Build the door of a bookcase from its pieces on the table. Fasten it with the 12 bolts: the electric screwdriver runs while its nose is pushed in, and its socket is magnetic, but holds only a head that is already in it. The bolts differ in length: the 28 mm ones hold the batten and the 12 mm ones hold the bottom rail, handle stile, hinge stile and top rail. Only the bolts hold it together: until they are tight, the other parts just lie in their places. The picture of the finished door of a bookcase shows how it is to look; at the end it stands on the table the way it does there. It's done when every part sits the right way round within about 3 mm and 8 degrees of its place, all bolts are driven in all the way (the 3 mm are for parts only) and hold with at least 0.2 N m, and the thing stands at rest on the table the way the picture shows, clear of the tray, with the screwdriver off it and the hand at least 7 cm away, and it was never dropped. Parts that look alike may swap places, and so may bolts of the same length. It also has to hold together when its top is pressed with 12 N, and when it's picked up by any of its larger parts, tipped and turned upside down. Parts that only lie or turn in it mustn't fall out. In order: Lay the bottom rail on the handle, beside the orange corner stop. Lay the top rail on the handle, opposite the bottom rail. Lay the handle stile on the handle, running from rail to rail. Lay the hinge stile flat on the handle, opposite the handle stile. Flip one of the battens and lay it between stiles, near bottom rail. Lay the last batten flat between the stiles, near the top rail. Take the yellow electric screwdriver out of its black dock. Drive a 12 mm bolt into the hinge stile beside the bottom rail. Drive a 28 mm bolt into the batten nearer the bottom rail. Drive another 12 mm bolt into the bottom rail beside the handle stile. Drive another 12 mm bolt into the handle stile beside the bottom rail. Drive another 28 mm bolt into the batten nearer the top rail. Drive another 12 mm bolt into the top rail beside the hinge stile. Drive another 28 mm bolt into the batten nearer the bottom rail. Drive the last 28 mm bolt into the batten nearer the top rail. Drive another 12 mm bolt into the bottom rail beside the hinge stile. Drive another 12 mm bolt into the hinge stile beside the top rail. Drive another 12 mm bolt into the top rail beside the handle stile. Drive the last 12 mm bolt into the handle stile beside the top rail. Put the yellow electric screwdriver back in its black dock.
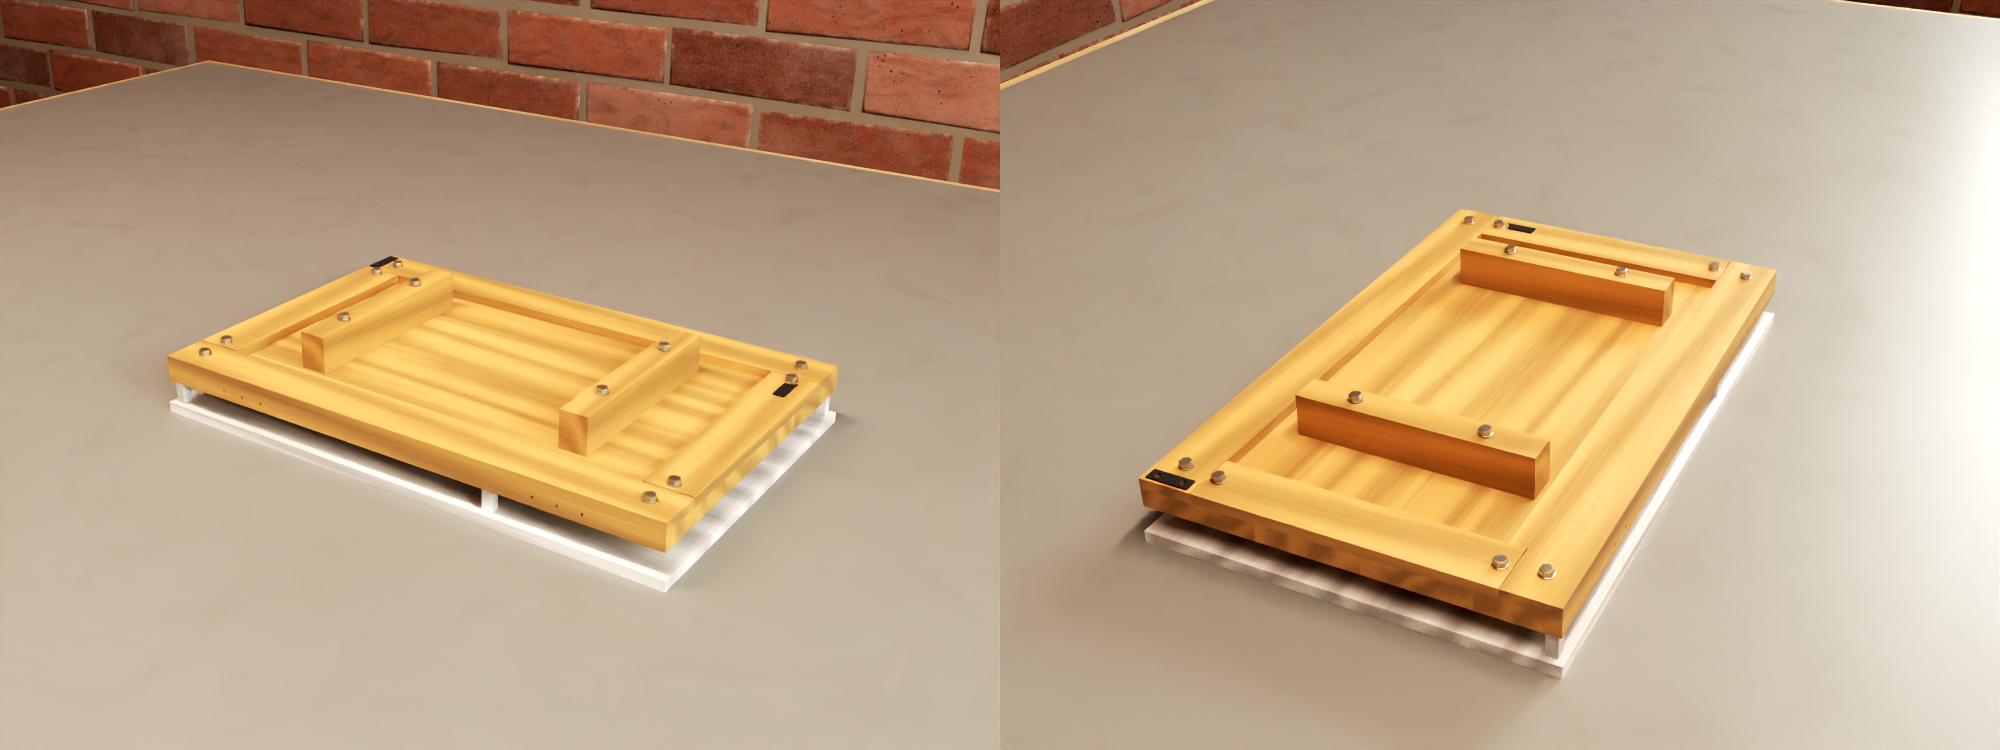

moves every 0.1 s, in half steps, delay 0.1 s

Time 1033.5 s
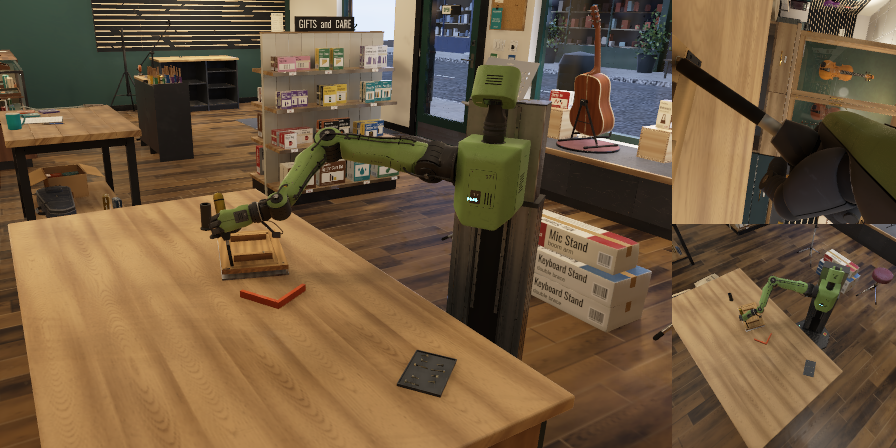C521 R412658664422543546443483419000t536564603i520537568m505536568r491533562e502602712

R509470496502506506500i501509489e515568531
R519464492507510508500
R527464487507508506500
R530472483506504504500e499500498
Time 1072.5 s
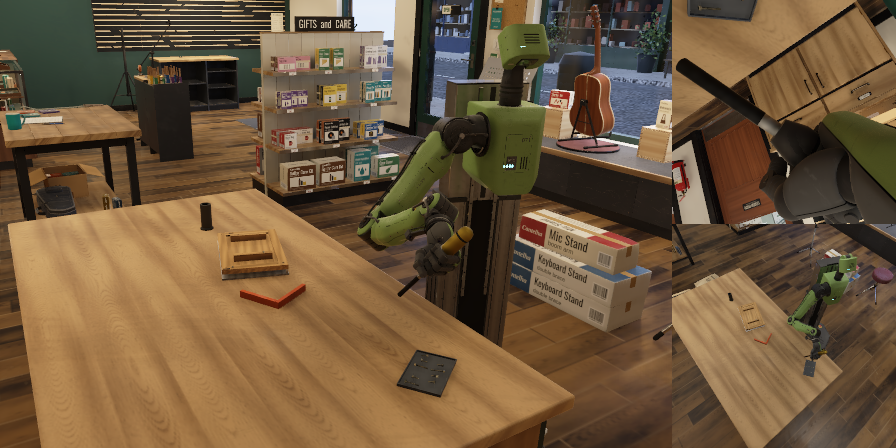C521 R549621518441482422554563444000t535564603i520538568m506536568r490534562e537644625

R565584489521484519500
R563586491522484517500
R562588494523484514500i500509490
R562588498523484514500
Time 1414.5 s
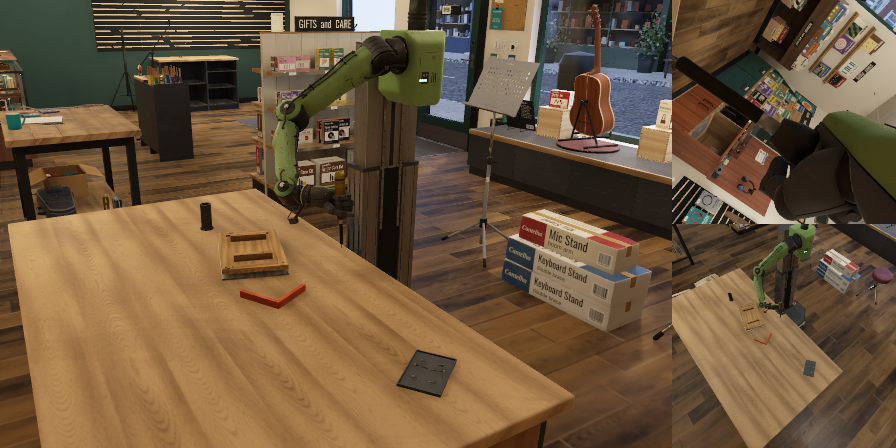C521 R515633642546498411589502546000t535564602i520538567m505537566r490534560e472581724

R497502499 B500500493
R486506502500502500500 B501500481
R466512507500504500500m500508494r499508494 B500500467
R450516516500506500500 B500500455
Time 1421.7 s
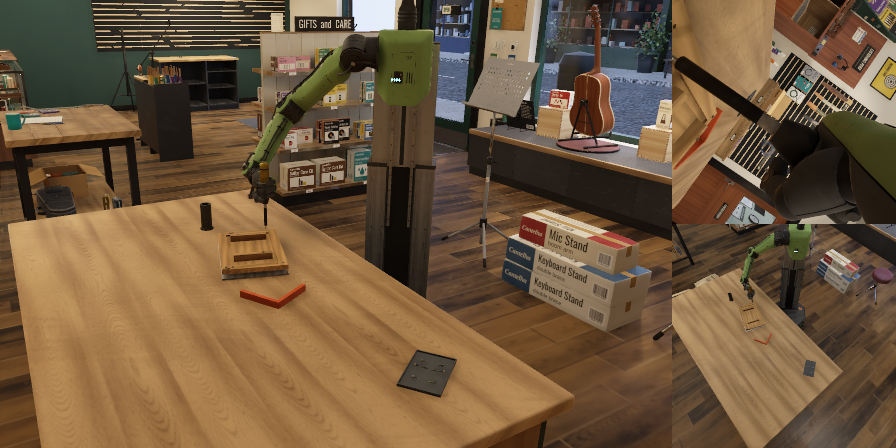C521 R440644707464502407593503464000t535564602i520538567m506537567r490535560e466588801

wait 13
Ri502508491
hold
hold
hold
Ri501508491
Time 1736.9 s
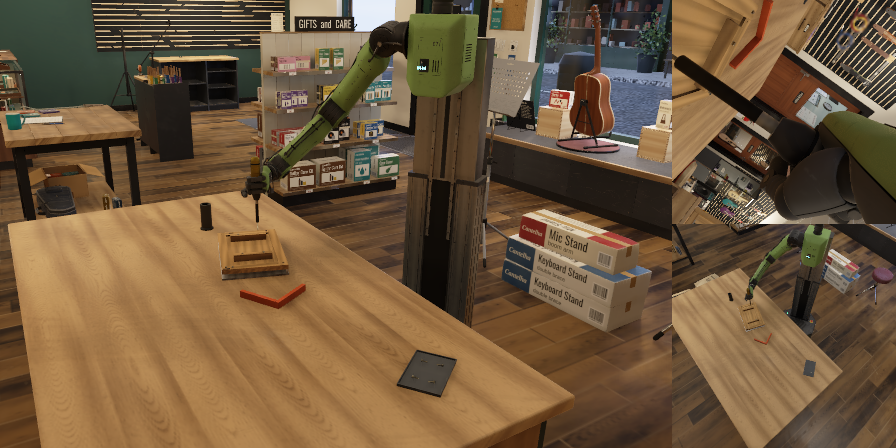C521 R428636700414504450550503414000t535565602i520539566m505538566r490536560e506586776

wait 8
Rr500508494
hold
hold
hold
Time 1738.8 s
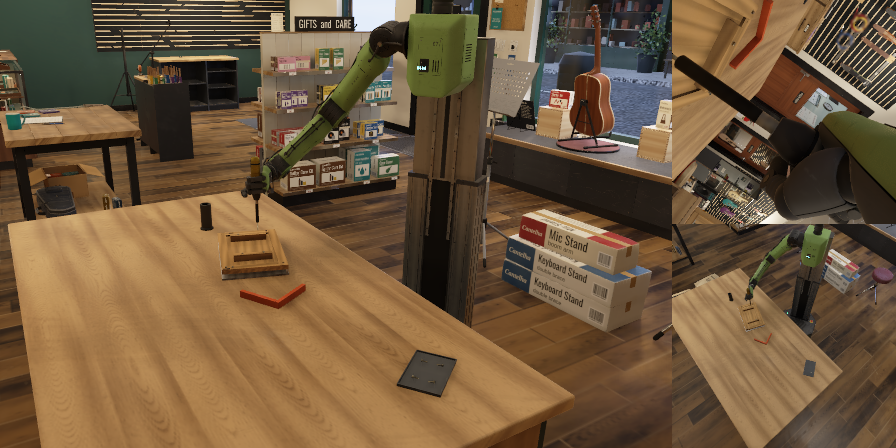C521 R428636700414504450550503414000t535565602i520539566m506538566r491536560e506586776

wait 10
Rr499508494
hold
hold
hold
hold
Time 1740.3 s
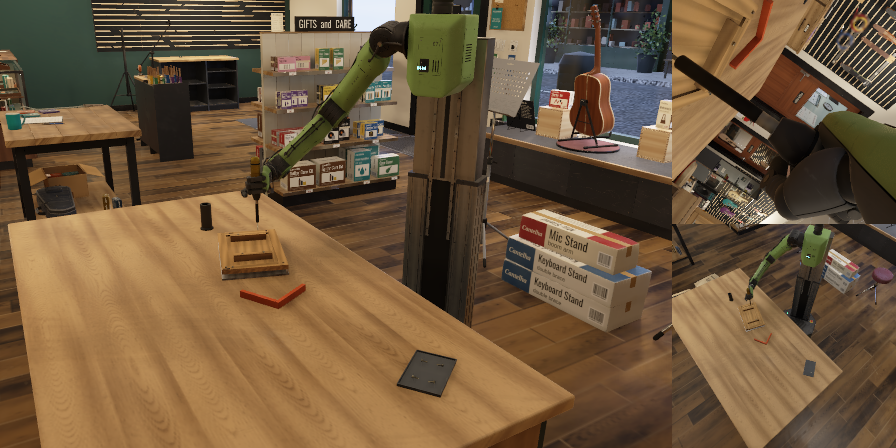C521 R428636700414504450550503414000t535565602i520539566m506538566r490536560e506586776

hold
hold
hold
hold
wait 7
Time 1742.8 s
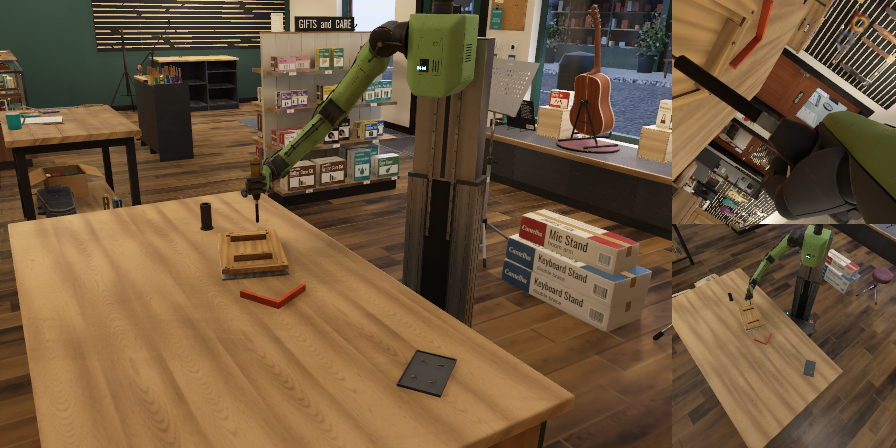C521 R428636700414504450550503414000t535565602i520539566m505538566r490536560e506586776

hold
hold
hold
Ri501508492
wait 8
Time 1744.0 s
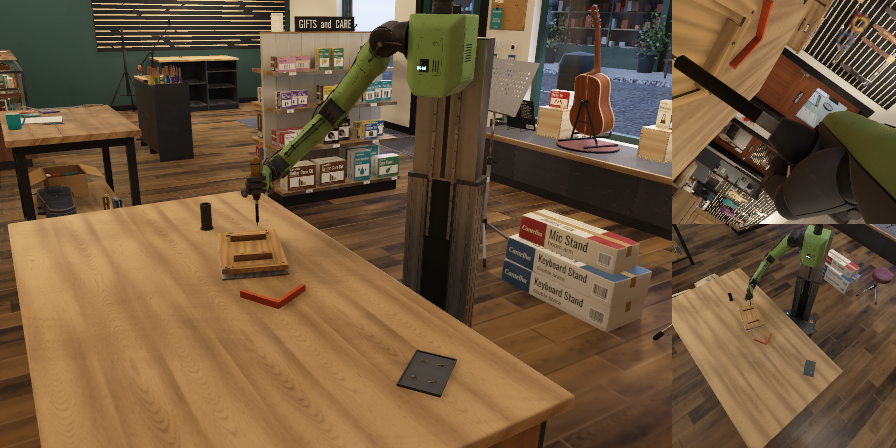C521 R428636700414504450550503414000t535565602i520539566m505538566r490536560e506586776

hold
hold
hold
hold
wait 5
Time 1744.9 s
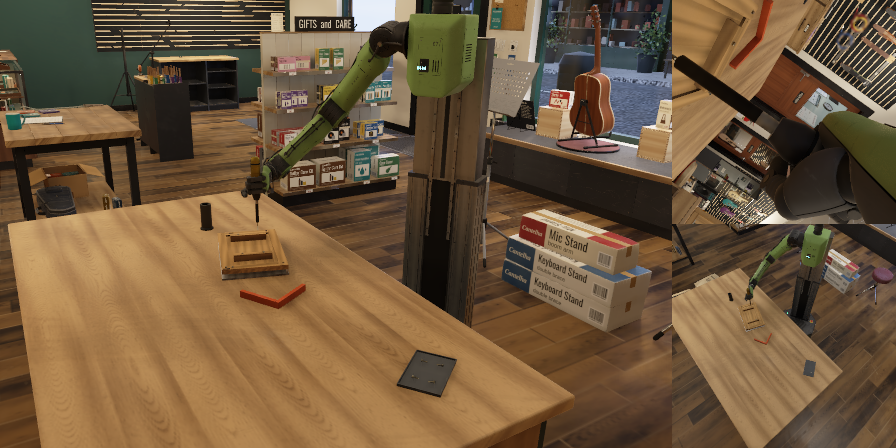C521 R428636700414504450550503414000t535565602i520539566m505538566r490536560e506586776

hold
Ri501508491r500508493
hold
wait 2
Rr499508494
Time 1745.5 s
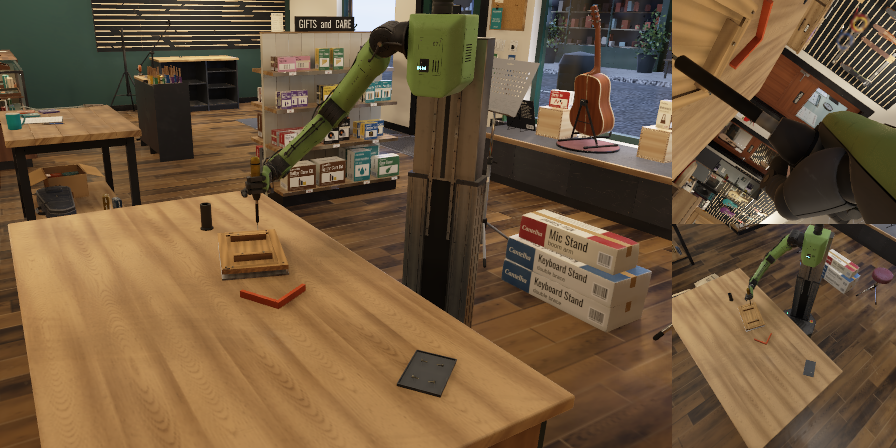C521 R428636700414504450550503414000t535565602i520539566m506538566r491535559e506586776

hold
Ri501508492
hold
hold
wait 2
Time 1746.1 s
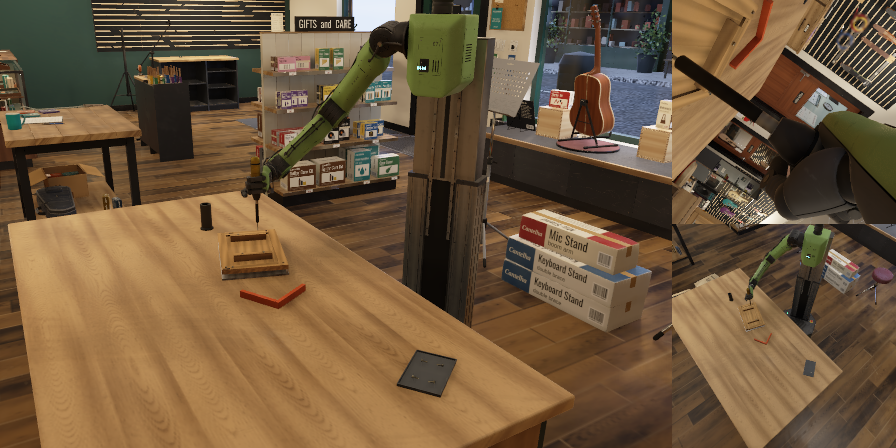C521 R428636700414504450550503414000t535565602i520539566m506538566r491535559e506586776

hold
Rr499508495
hold
hold
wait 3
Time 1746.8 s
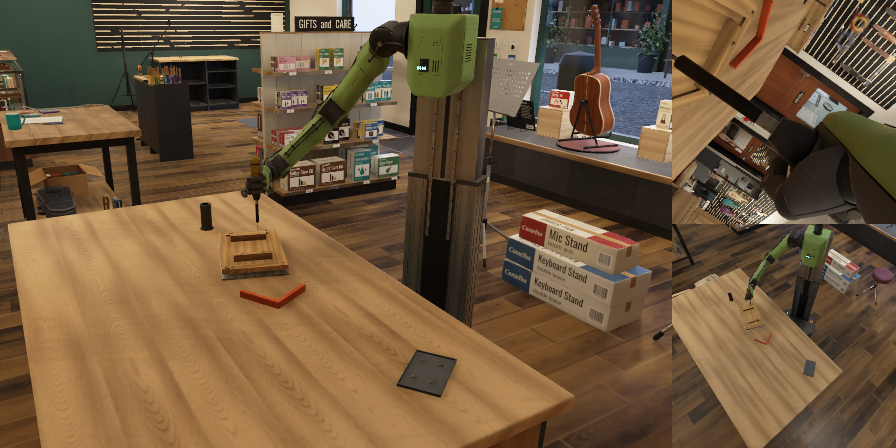C521 R428636700414504450550503414000t535565602i520539566m506538566r490536560e506586776

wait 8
Rm499508494
Ri500508492
hold
Rm500508495
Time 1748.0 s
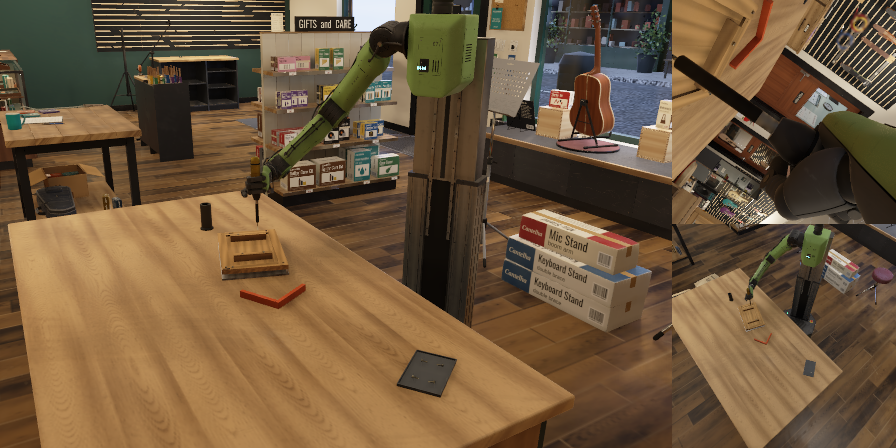C521 R428636700414504450550503414000t535565602i520539566m505538566r490536560e506586776

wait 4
Ri501508492
hold
hold
hold
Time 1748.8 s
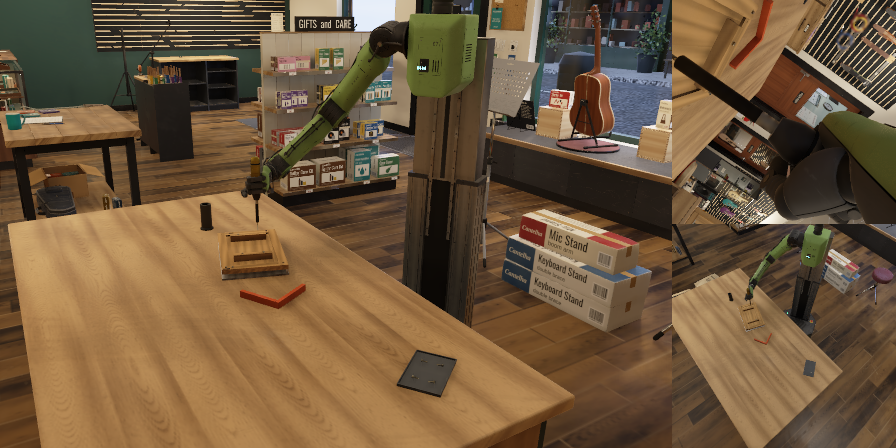C521 R428636700414504450550503414000t535565602i520539566m505538566r490536560e506586776

hold
Rr499508494
hold
hold
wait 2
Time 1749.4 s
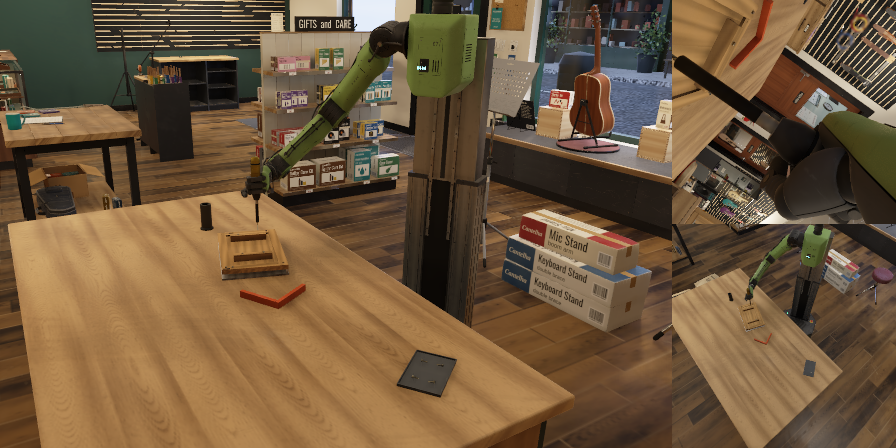C521 R428636700414504450550503414000t535565602i520539566m505538566r490536560e506586776

hold
hold
hold
Rm501508495
hold
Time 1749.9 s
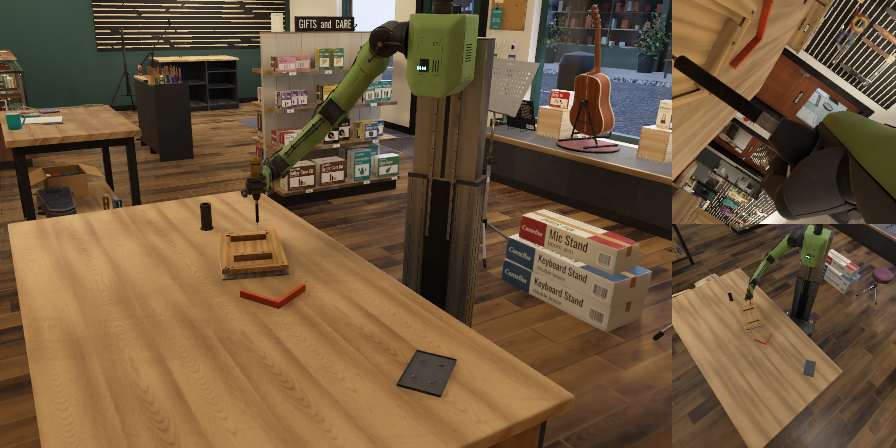C521 R428636700414504450550503414000t535565602i520539566m505538566r490536560e506586776

hold
hold
hold
hold
Rm499508495
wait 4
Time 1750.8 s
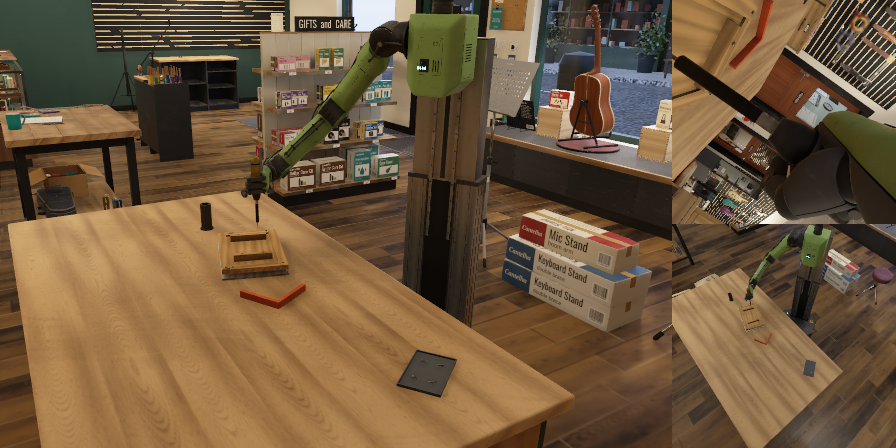C521 R428636700414504450550503414000t535565602i520539566m505538566r490536560e506586776

hold
hold
hold
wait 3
Rr500508493
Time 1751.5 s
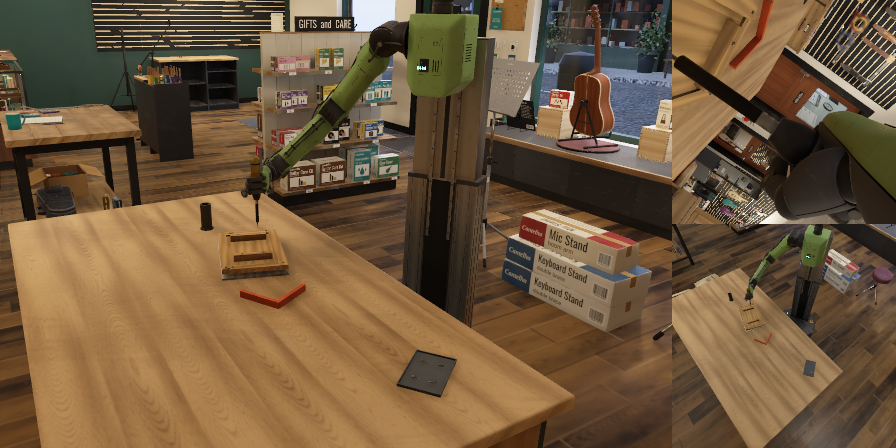C521 R428636700414504450550503414000t535565602i520539566m505538566r490536560e506586776

Rm500508494
hold
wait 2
Rr499508494
hold
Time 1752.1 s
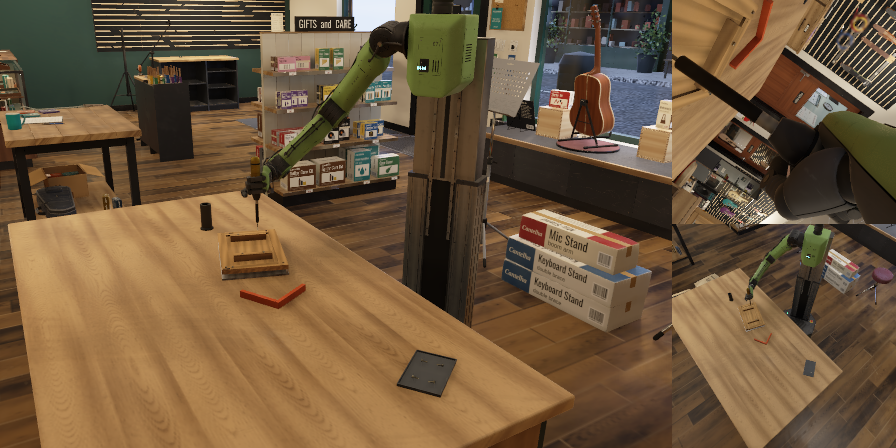C521 R428636700414504450550503414000t535565602i520539566m505538565r491535559e506586776

Ri501508491
hold
Rm500508495
hold
Ri501508492
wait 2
Rr499508495
Rm500509495
hold
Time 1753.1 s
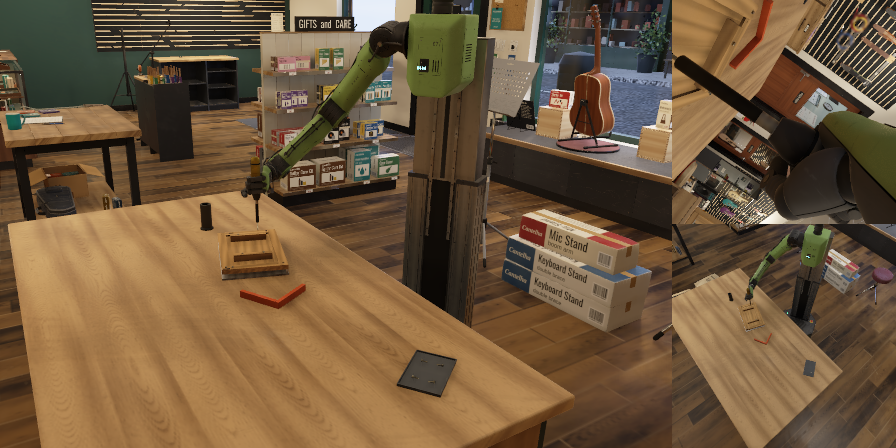C521 R428636700414504450550503414000t535565602i520539566m506538566r490535559e506586776

hold
hold
hold
hold
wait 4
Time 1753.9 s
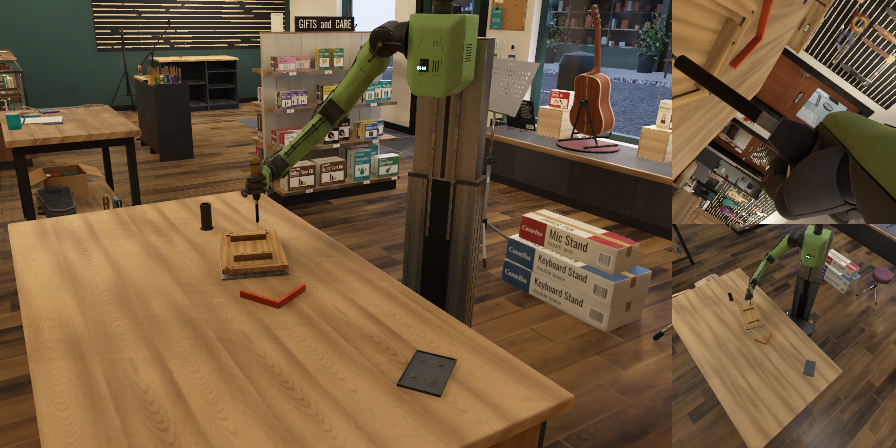C521 R428636700414504450550503414000t535565602i520539566m506538566r490536560e506586776

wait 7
Ri500508492
hold
hold
hold
hold
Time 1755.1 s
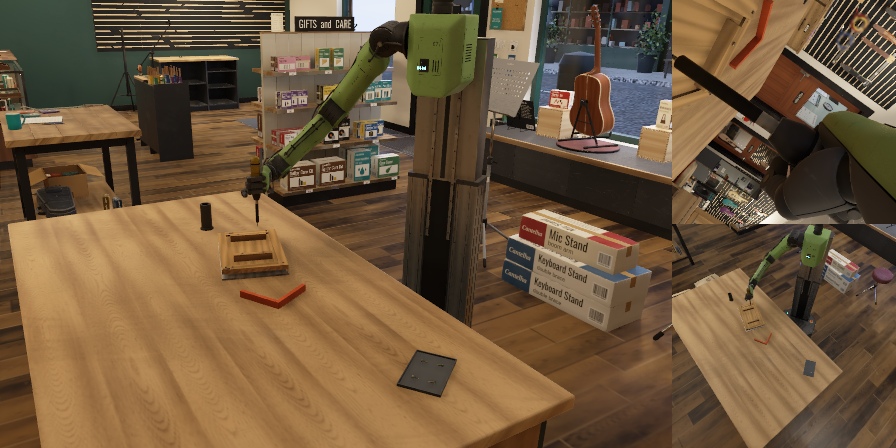C521 R428636700414504450550503414000t535565602i520539566m506538566r490536560e506586776

hold
Rr499508494
hold
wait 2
Rm499508494
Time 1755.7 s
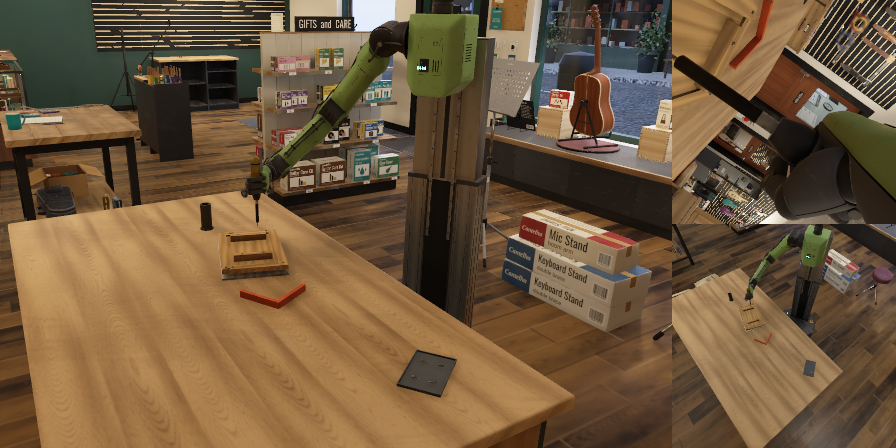C521 R428636700414504450550503414000t535565602i520539566m506538566r490536560e506586776

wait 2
Ri501508492
hold
Rm500508495
hold
Rr500508494
hold
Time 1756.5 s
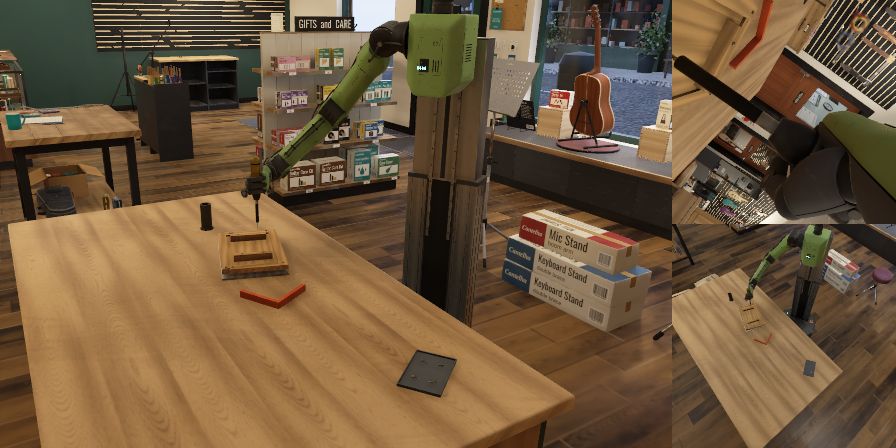C521 R428636700414504450550503414000t535565602i520539566m505538566r491536560e506586776

hold
Rm500508495
hold
hold
Ri501508491
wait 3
Rm501508494
Rr499507493
hold
Rm500508495r499509493
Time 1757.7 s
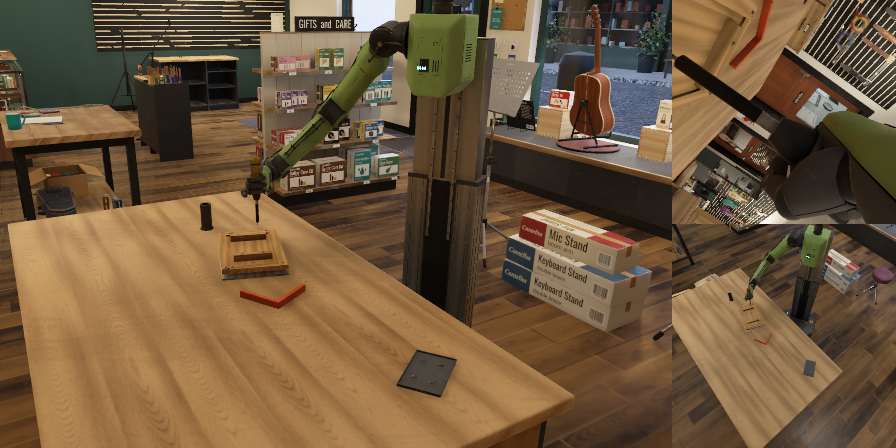C521 R428636700414504450550503414000t535565602i520539566m506538566r491535559e506586776

Rr499509494
Rr499508494
Rm499508495
hold
Ri501508492
Rr499508495
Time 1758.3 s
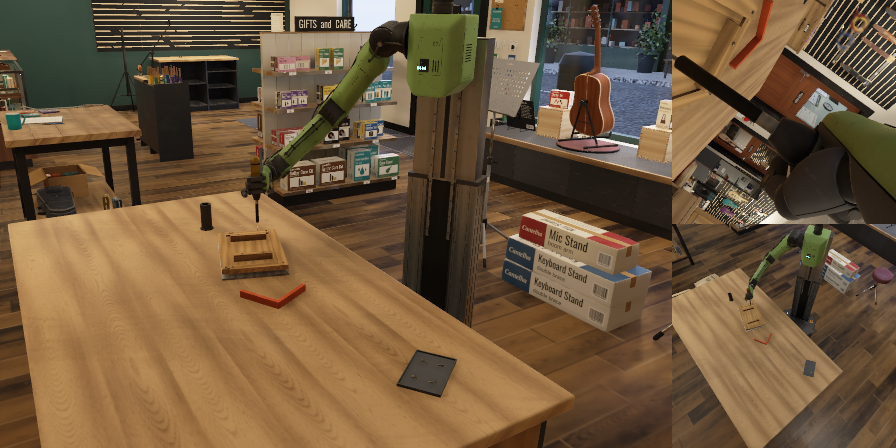C521 R428636700414504450550503414000t535565602i520539566m505538565r490535559e506586776

hold
hold
hold
hold
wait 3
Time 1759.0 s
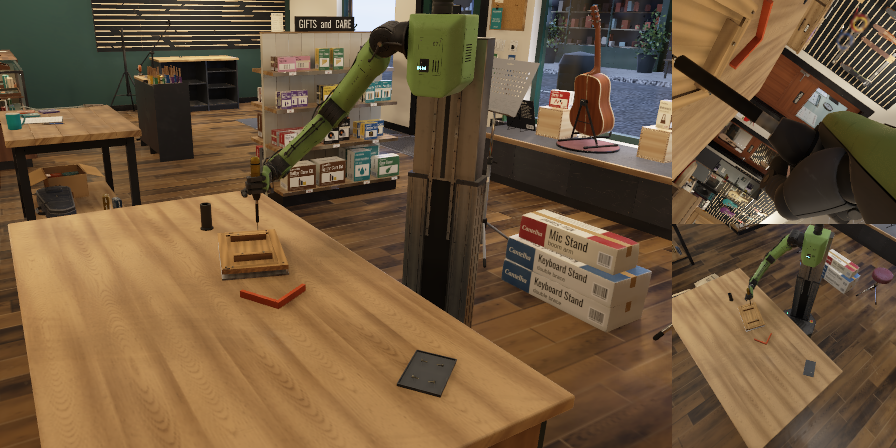C521 R428636700414504450550503414000t535565602i520539566m505538566r490536560e506586776

hold
hold
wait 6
Ri500508492
hold
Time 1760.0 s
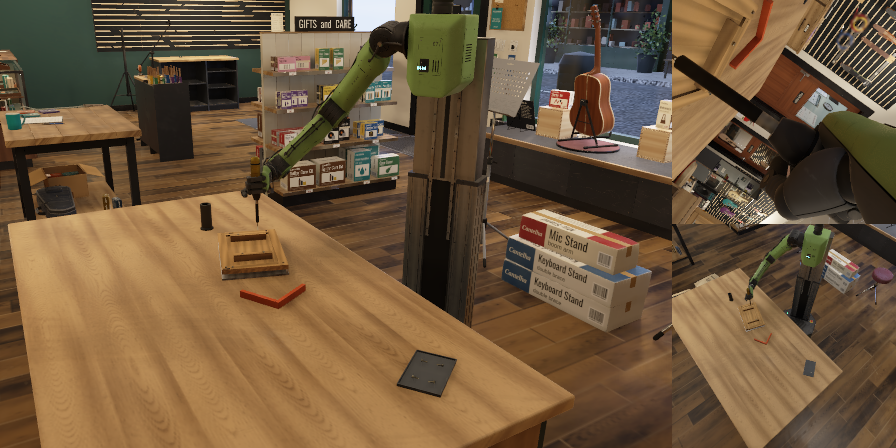C521 R428636700414504450550503414000t535565602i520539566m505538566r490536560e506586776

Rm500509495
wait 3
Ri501508492
Rr500508494
hold
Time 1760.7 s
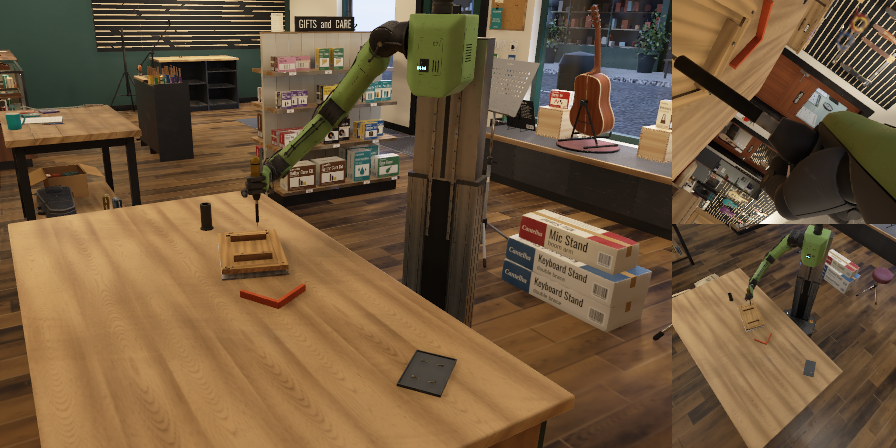C521 R428636700414504450550503414000t535565602i520539566m505538566r490536560e506586776

hold
R501500497500500500500
R503506492500502500500
R503508490500504500500
R501506493
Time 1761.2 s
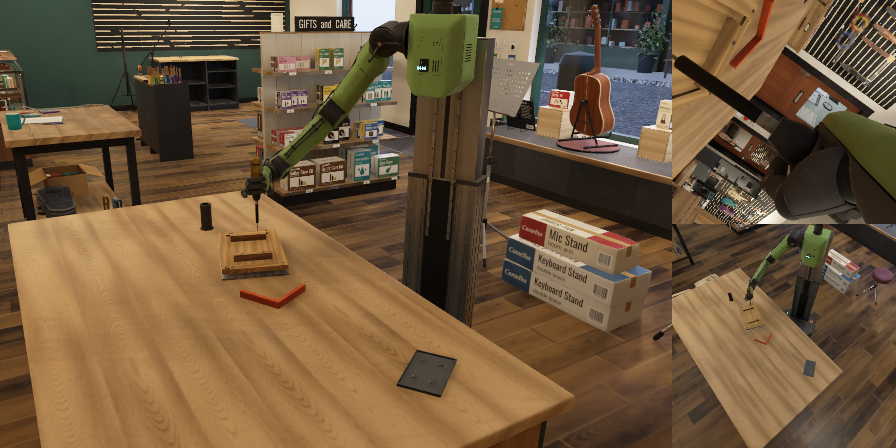C521 R428636700413503450550503413000t535565602i520539566m505538566r491536560e506586775

Rm500508494
hold
hold
hold
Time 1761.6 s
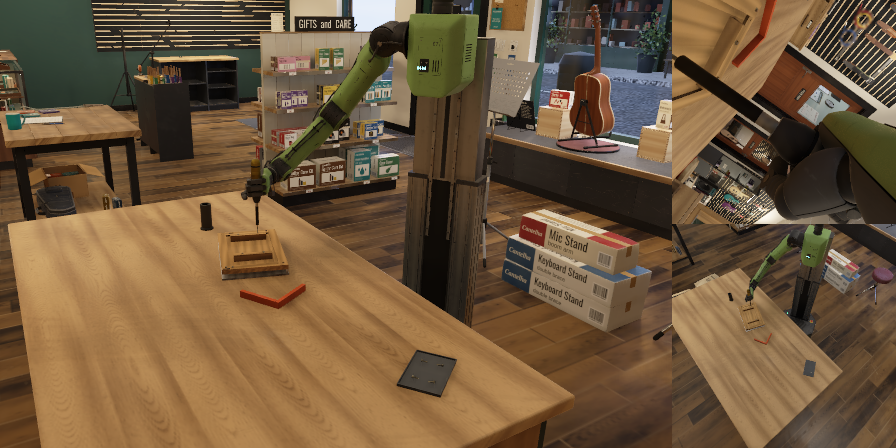C521 R428637699413503452549503413000t535565602i520539566m506538566r491536560e506587774

Rr499507494
hold
Ri501508491
hold
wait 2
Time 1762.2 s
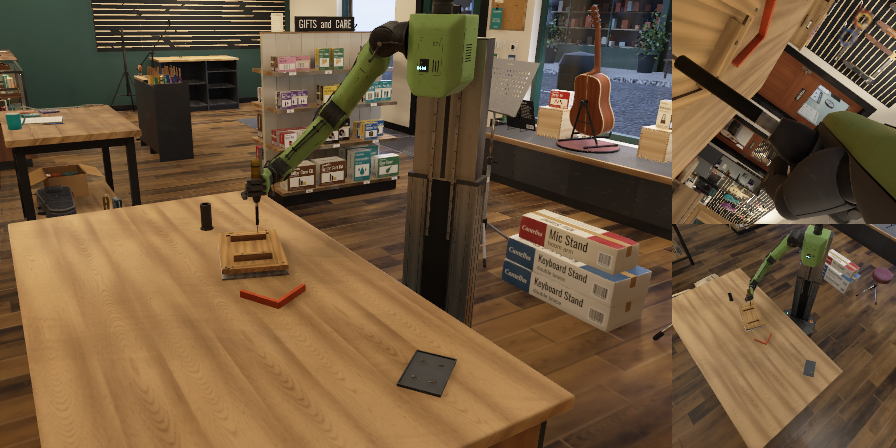C521 R428637699413503451549503413000t535565602i520539566m506538566r490536559e506587774

hold
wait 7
Rm500508495r499508494
hold
hold
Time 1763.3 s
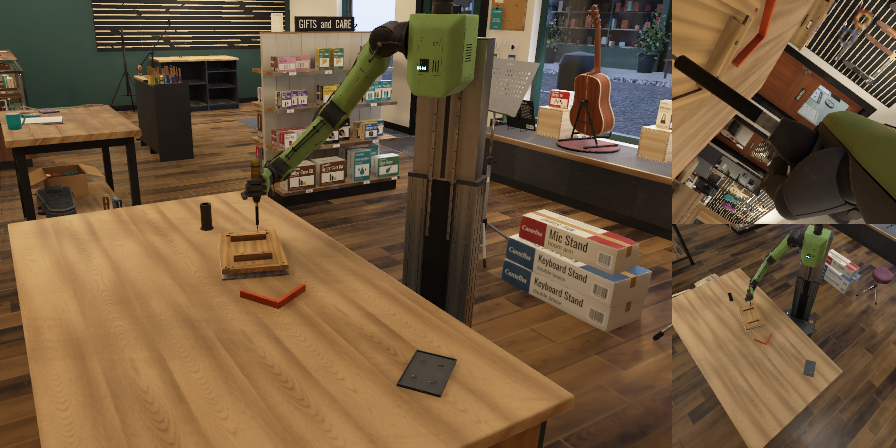C521 R428637699413503451549503413000t535565602i520539566m506538566r490536559e506587774

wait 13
Ri500508492
hold
hold
Ri501508492
Rr499508495
hold
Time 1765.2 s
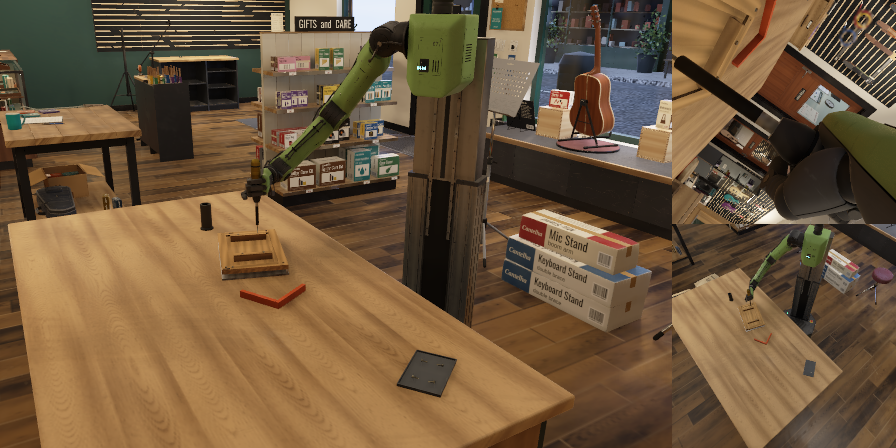C521 R428637699413503451549503413000t535565602i520539566m506538566r490536559e506587774

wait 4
Rm499508495
hold
hold
Rr500508494
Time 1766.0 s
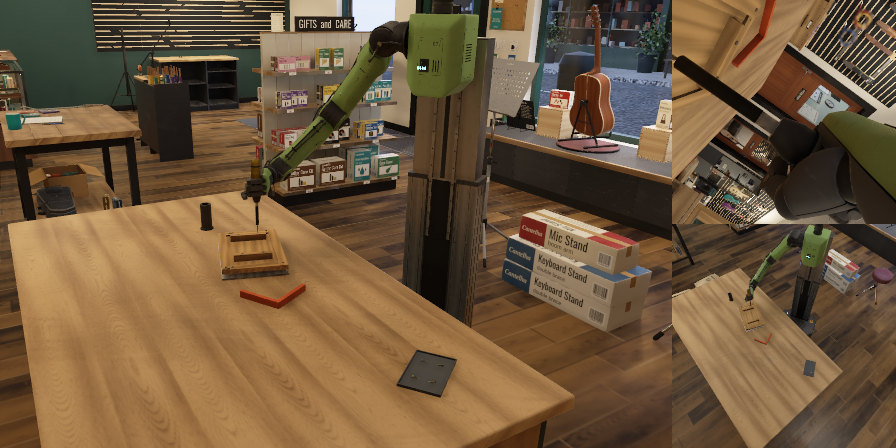C521 R428637699413503451549503413000t535565602i520539566m505538566r490536560e506587774

hold
Rm500508495
hold
hold
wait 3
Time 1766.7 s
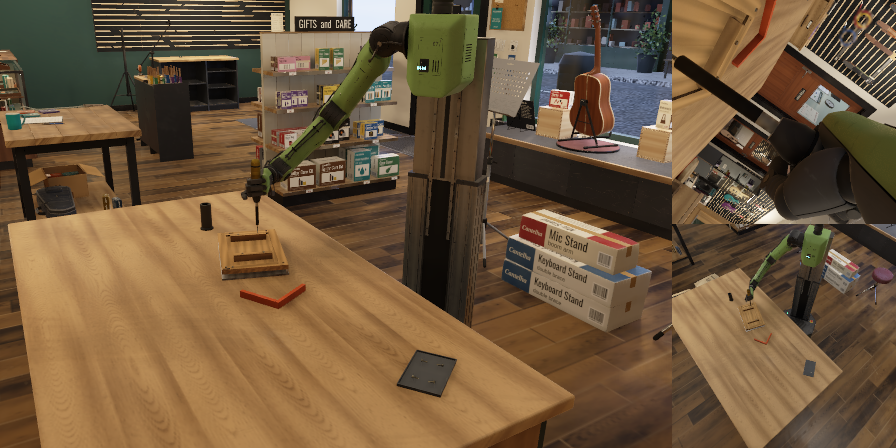C521 R428637699413503451549503413000t535565602i520539566m505538566r491536560e506587774

hold
Rm500508494r499507493
hold
hold
hold
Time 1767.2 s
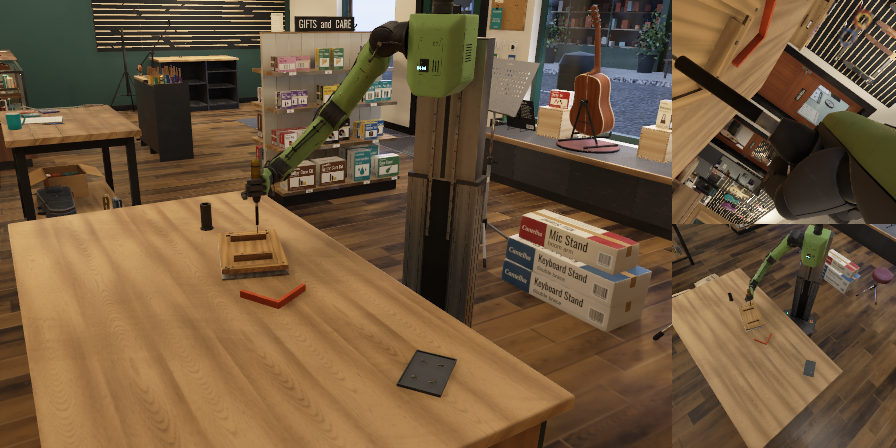C521 R428637699413503451549503413000t535565602i520539566m505538566r490535559e506587774

hold
hold
Rr499508494
hold
Rm501508495
hold
Ri501508491
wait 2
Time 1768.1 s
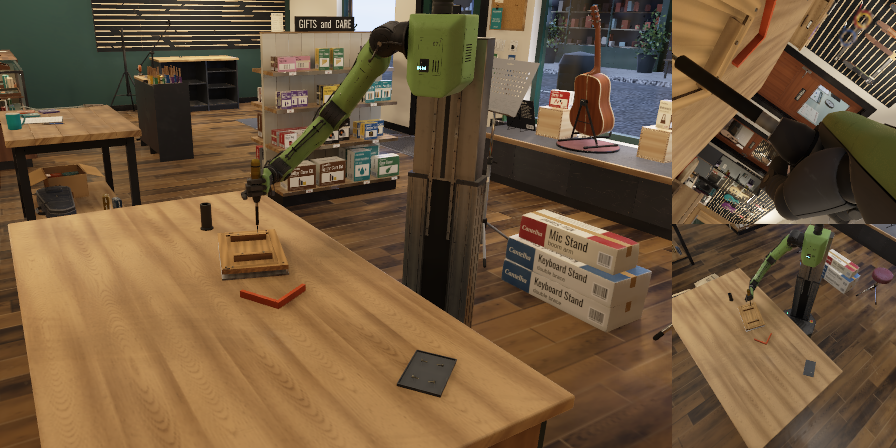C521 R428637699413503451549503413000t535565602i520539566m506538566r490535559e506587774

Rm499508495
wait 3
Rr499508495
hold
hold
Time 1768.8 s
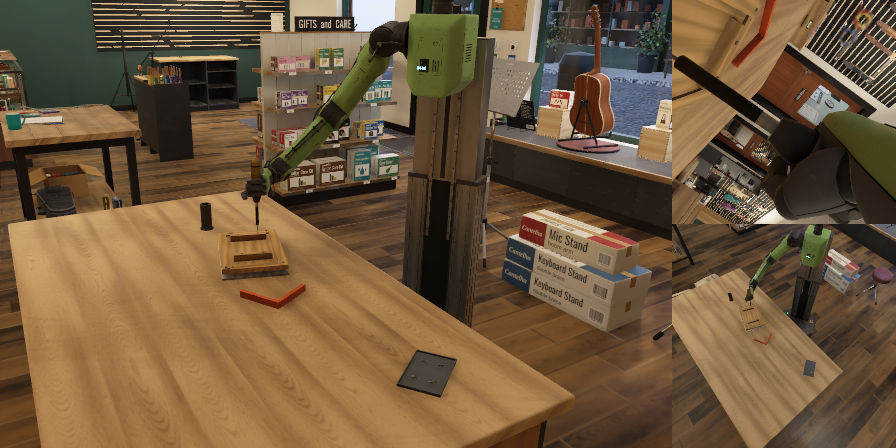C521 R428637699413503451549503413000t535565602i520539566m505538566r490536560e506587774

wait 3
R503500501i501508492
R503502501
hold
Rr500508494
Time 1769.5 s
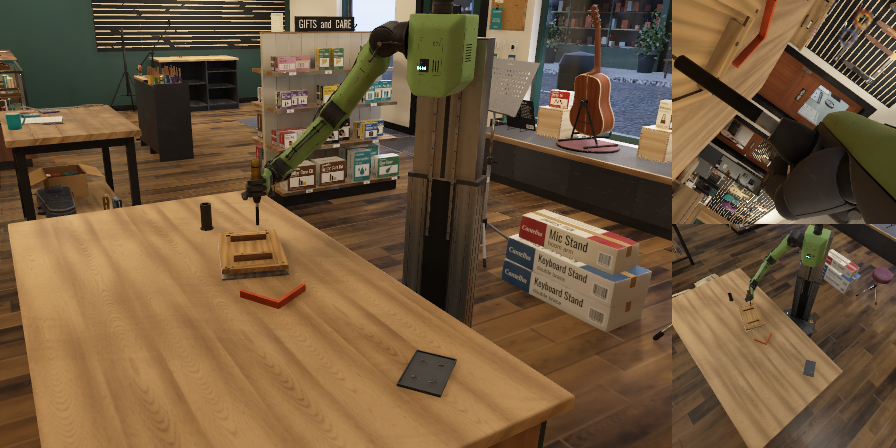C521 R428637699413503452549503413000t535565602i520539566m505538566r490536560e507587774

hold
R500500500
hold
R500500500502500499500
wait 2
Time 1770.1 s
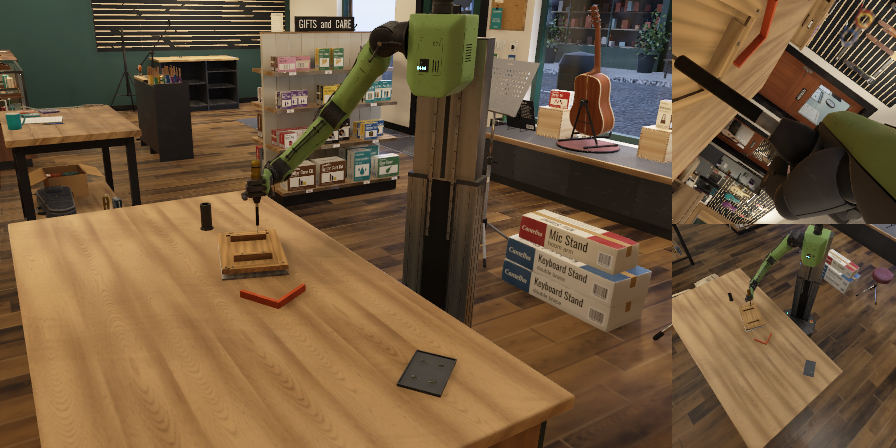C521 R428638699412503452548504412000t535565602i520539566m505538566r491536560e507588773

R502500499
hold
R500502500
R500500500499500498500r499508494
Ri500508491
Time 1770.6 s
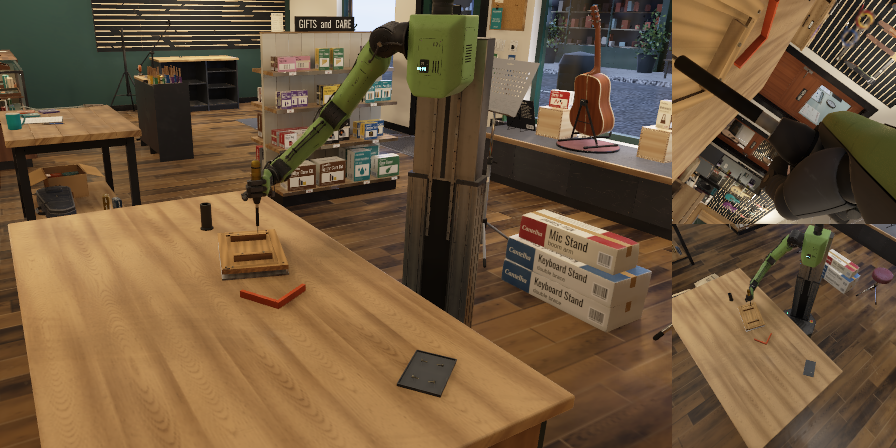C521 R428638699412503452548504413000t535565602i520539566m505538566r491536560e507588774

R500496500500502500500
hold
hold
Rm501508495
